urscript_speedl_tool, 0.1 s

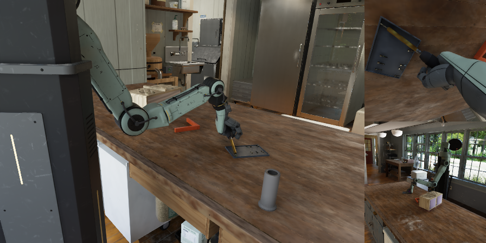R 272 383 1001, 88 42 20, -46 85 25, 0, tips 44 76 123, 27 49 78, 7 48 78, -13 45 71. Base. Camera 425, 1 32 95, 100 -2 0

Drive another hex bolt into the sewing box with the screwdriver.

speedl(in_tool([0.007, 0.001, -0.001, 0.00, 0.00, 0.00]), a=5)
rq_move(255)
set_thumb([0.000, 0.000, 0.000])
set_index([0.000, 0.000, 0.000])
set_middle([0.000, 0.000, 0.000])
set_ring([0.000, 0.000, 0.000])
set_base([0.000, 0.000, 0.00])
